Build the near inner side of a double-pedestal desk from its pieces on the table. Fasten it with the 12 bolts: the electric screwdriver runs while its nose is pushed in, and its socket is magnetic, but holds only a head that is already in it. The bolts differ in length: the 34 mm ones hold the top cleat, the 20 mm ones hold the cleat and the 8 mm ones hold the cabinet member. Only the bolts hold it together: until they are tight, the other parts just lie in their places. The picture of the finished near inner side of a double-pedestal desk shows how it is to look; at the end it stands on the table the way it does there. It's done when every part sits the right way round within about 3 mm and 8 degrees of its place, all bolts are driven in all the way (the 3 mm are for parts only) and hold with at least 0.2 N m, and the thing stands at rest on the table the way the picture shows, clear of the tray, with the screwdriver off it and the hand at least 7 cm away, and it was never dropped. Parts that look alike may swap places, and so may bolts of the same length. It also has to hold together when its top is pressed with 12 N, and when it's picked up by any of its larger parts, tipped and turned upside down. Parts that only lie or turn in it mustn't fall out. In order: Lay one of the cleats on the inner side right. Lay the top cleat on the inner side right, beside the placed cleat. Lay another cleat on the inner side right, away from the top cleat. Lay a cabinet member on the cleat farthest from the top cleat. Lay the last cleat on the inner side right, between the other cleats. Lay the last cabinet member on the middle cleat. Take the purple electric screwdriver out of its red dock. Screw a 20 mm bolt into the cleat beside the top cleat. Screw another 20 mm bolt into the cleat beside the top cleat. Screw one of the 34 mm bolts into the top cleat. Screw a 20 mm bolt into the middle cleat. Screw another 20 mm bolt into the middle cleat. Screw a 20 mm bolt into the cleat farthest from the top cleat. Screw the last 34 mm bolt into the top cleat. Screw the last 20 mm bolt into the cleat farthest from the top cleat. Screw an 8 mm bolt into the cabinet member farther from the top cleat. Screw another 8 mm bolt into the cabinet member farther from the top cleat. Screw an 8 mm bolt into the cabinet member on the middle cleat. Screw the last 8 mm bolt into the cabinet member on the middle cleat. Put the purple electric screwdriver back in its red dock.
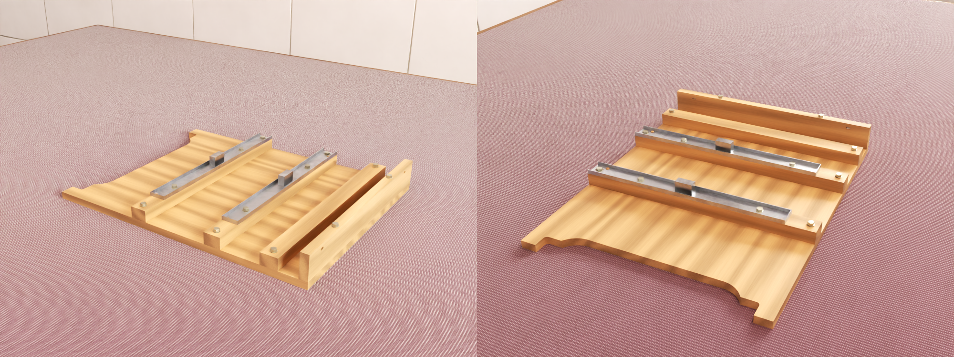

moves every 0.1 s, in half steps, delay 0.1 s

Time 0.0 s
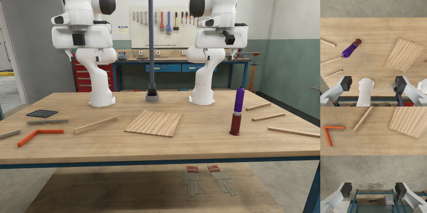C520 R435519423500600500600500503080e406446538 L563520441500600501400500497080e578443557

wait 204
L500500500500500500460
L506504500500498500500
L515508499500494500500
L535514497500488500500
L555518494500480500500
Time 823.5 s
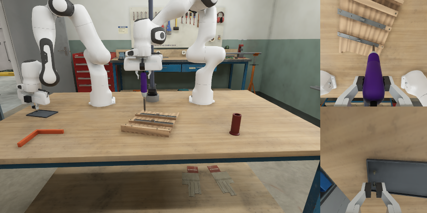C520 R310600520487599501596513474009e364455538 L482550497500600500400500497033e565444562

hold
hold
hold
hold
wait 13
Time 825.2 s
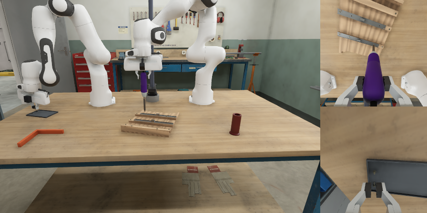C520 R310600520487599501596513474009e364455538 L482550497500600500400500497033e565444562

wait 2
R500502500
R498504501
R498508501 L500500500
R498512501500502500500 L500504500
R498516501500504500500 L500508500
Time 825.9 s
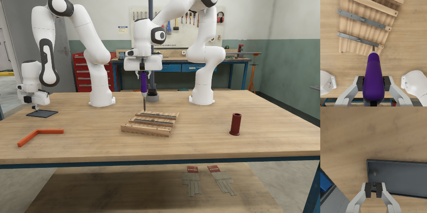C520 R309602520487599501596512474009e363456537 L482550497500600500400500497033e565444562

R498516501 L500508500
R500516500 L500508500
R502514499 L500510500
R502508499 L500510500
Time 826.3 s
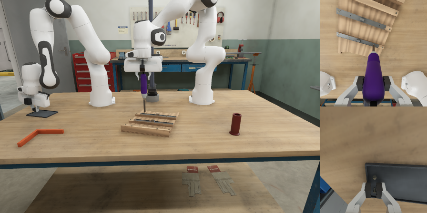C520 R309605520488599502595512473009e360458536 L482552497500600500400500497033e565444561

R502504499 L500506500
R504502499 L500504500
R504502499 L500502500
R504500499 L500502500
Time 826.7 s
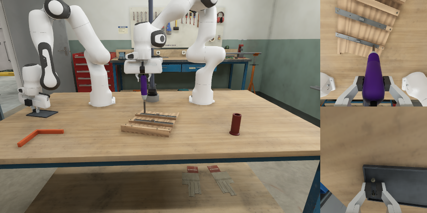C520 R310606520487599501595512473009e360459535 L482554497500600500400500497033e564444560

R504500499
R502500499499502498500
R500502500497502492500
R500502500496500489500
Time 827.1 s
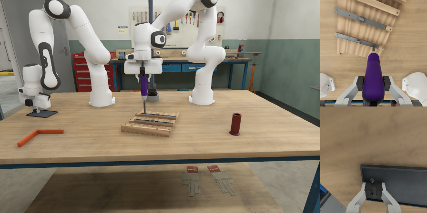C520 R310606520488599501595512472009e360459535 L482554497500600500400500497033e564444559

R500502500495498487500
R500502500498500488500
R500502500499500490500
R500502500498500494503
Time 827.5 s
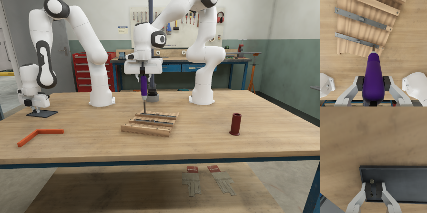C520 R310606520496600499596503472009e357458541 L482554497500600500400500497033e564444559

R500500500497500497503
R500502500499500498497
hold
hold
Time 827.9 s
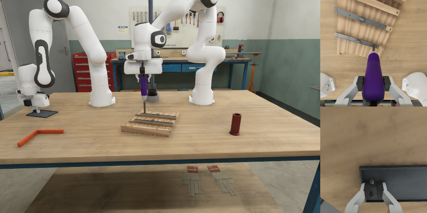C520 R310607520500600499596500472010e356458543 L482554497500600500400500497033e564444559

hold
hold
R501500502
hold
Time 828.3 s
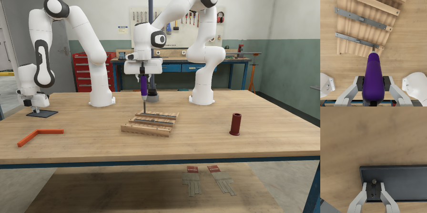C520 R310607520500600499596500472005e356458543 L482554497500600500400500497033e564444559

R501500504
hold
hold
R501500502500500500495
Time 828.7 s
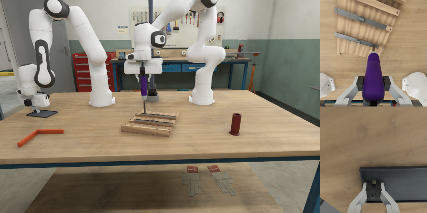C520 R310607520500600499596500472005e356458544 L482554497500600500400500497033e564444559

hold
hold
hold
hold
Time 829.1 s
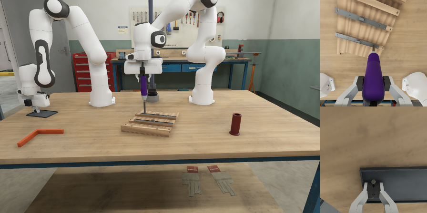C520 R311607520500600499596500472002e356458544 L482554497500600500400500497033e564444559

hold
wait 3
Re494502508
hold
hold
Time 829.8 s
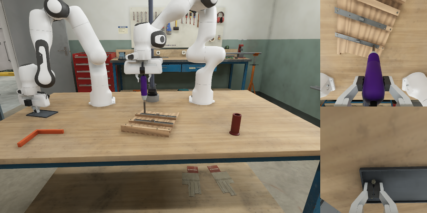C520 R311607520500600499596500472002e356458545 L482554497500600500400500497033e564444559

R500500500
hold
hold
hold
hold
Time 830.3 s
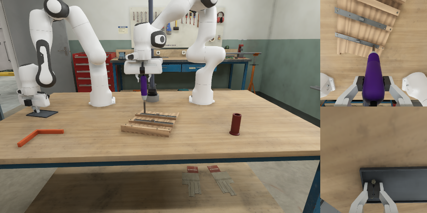C520 R311607520500600499596500472002e355458545 L482554497500600500400500497033e564444559

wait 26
R500498500
R500492500 L500500500
R501480497 L500504500
R506468494500502500500 L500506500
R518458483499508496500 L500506500
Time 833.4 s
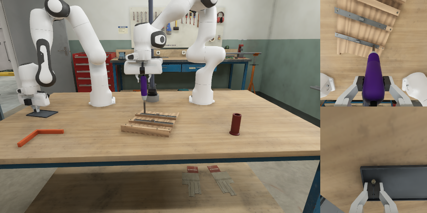C520 R311605520500600498596500472002e357457546 L482555497500600500400500497033e564444559

R532452470499512492500 L501510502
R548452454501518489500
R563456443502522487500 L503508501
R572458439501522485500
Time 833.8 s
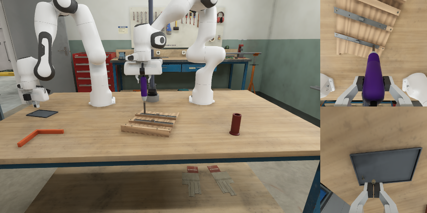C520 R317595514504600498593496464002e368451548 L482555497500600500400500497033e564445558

R577460442501522483500
R583466440502524482500 L501508502
R587472441502524482500
R590476442504522482500
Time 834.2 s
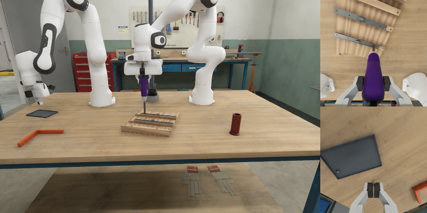C520 R335587501515599497583486446002e383445548 L482556497500600500400500497033e564445558

R591480444504522480500
R591484446504522480500 L500508500
R594484449504522482500
R598486452506520481500
